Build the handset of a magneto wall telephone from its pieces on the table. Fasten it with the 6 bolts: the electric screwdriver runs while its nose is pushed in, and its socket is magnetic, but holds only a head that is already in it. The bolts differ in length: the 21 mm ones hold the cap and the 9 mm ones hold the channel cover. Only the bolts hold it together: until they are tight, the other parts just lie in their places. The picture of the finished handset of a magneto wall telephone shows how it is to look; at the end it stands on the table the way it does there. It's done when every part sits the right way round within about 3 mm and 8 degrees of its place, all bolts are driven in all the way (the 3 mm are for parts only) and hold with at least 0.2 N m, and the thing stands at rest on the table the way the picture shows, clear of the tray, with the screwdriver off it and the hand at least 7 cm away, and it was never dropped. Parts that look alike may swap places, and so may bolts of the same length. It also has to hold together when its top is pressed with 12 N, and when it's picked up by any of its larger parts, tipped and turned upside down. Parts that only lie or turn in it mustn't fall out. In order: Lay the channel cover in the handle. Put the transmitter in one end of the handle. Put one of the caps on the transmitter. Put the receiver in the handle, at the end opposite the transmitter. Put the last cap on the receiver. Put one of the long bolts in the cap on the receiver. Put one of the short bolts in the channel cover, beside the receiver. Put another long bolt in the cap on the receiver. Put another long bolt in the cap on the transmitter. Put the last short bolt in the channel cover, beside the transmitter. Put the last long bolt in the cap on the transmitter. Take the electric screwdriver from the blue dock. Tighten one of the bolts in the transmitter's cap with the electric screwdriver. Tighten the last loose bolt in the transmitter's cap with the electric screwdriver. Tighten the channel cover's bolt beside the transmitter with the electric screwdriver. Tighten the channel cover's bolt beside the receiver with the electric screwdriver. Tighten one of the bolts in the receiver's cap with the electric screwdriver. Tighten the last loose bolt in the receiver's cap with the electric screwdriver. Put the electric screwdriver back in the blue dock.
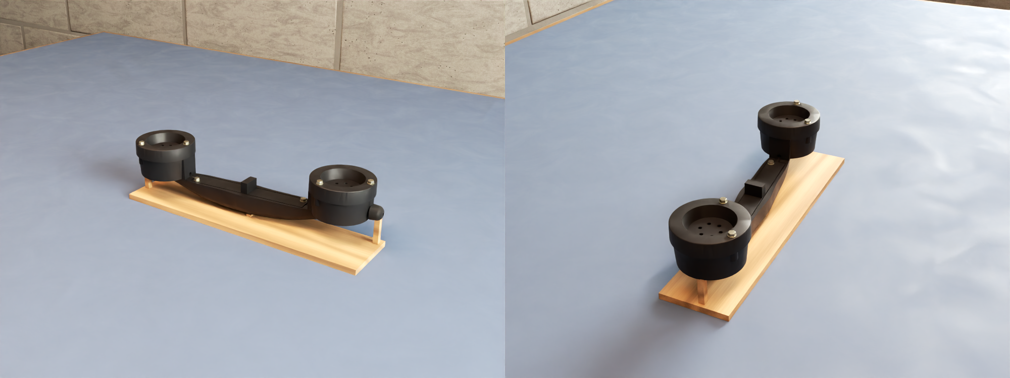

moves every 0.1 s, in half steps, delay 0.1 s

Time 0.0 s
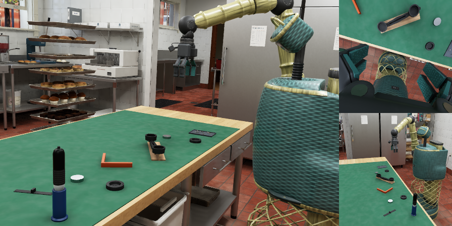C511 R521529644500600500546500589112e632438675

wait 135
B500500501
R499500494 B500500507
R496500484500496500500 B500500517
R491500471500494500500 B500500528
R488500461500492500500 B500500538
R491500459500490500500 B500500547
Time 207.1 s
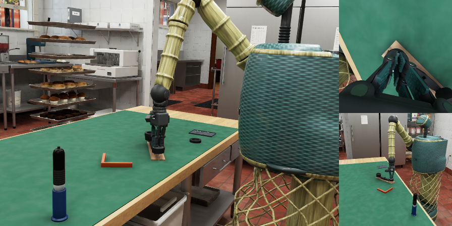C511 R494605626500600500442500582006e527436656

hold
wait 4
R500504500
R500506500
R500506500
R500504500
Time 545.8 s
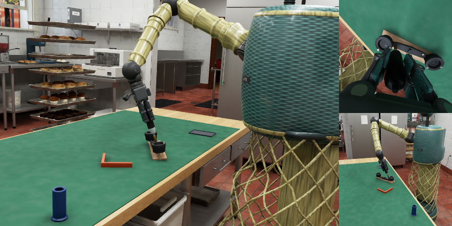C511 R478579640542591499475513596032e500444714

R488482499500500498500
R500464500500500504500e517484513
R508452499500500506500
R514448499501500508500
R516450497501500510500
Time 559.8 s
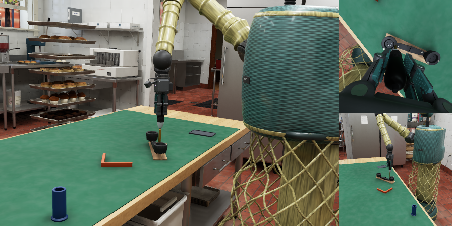C511 R496569636502600501473499596032e514418708

hold
hold
hold
hold
hold
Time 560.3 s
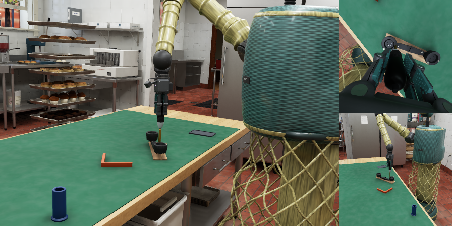C511 R496569636502600501473499596032e514418708

hold
hold
hold
hold
hold
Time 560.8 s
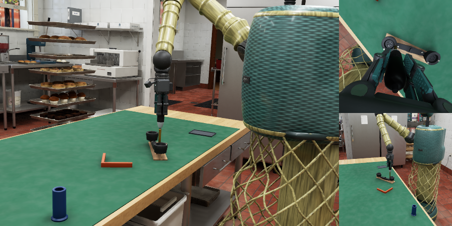C511 R496569636502600501473499596032e514418708

hold
hold
hold
hold
hold
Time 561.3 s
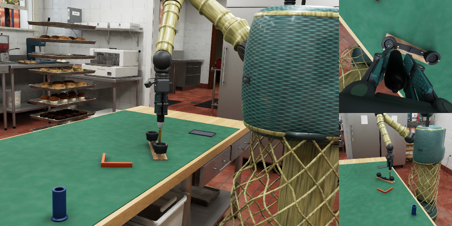C511 R496569636502600501473499596032e514418708

hold
hold
hold
hold
hold
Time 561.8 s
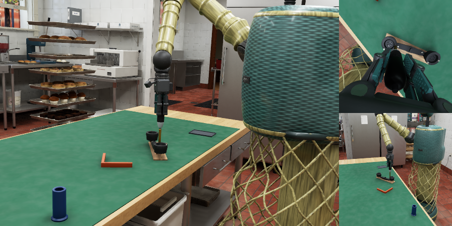C511 R496569636502600501473499596032e514418708

hold
hold
hold
hold
hold
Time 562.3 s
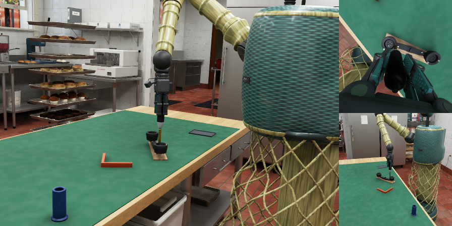C511 R496569636502600501473499596032e514418708

hold
R500508498
R500506496502500500500
R500506494504500500500e487504485
R501504490506500500500
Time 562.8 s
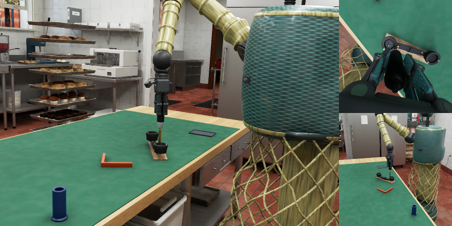C511 R495569635502600502473498596032e513417706

R501502488508500499500
R501500486510500499500
R501500484512500499500
R500502480514500499500
R500504474518500501500
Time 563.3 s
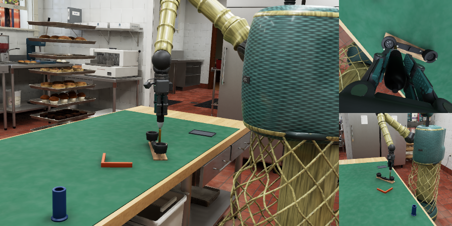C511 R495568631503599512473489596032e508414692

R501506466524502500500e463492387
R501508458530502500500
R501510458532500499500
R501506462528498500500e471510384
R500500470518498501500
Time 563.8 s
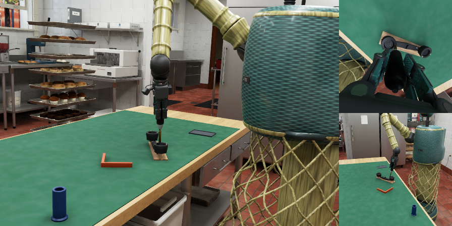C511 R495570621504593537473465590032e499413659

R500490480508500501500
R504480494498500500500
R504472504488500501500
R509470513478500500500
R516472519472498500500
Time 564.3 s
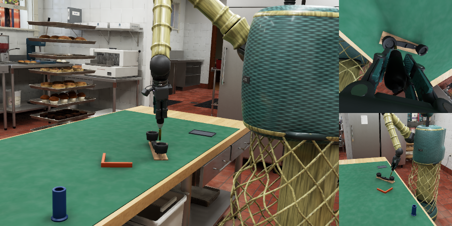C511 R496566619503593537473465590032e502410665

R518478523468498501500e538498629
R520484521468498501500
R522488518468496501500
R519490517474496500500
R515492511482498499500
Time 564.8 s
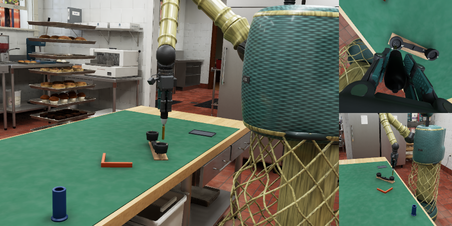C511 R501561624502600507470494595032e513411698

R506496506490500499500e516516545
R502498500498500498500
hold
hold
hold
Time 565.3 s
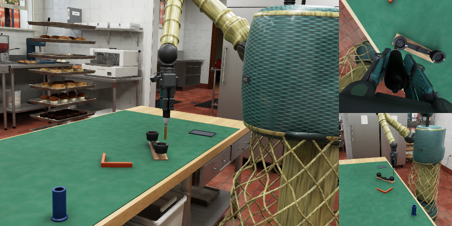C511 R502561626502600501470500595032e515413703

hold
hold
hold
hold
hold
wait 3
